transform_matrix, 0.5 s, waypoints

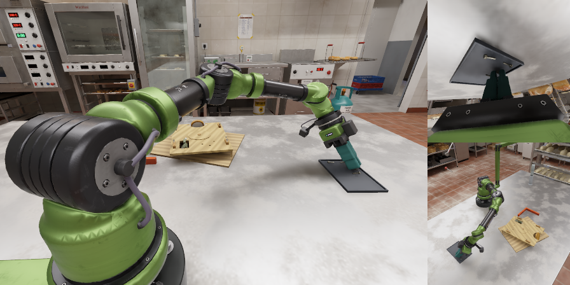R 289 -523 21, -43 -45 -79, 72 -69 0, 6. Camera -174 -122 314, 90 -2 -43, -3 -100 -1
matrix: 0.545 0.721 -0.427 0.289 0.565 -0.693 -0.448 -0.523 -0.619 0.003 -0.785 0.021; gripper: 0.006

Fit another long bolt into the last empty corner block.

matrix: 0.546 0.782 -0.301 0.335 0.673 -0.623 -0.398 -0.486 -0.498 0.015 -0.867 0.077; gripper: 0.005
